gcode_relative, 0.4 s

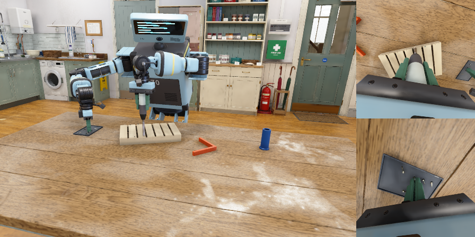R 528 -285 15, 0 0 -100, 80 60 0, 2. L 597 69 192, -1 0 -100, 0 -100 0, 35. Base. Camera 1623 489 491, -93 -22 -31, -24 97 2

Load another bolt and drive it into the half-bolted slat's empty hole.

T1 G91 G1 X0.0 Y0.0 Z0.0 A0.0 B0.0 C0.0 S0.4
T2 G91 G1 X0.9 Y5.1 Z0.0 A0.0 B0.0 C0.0 S25.4
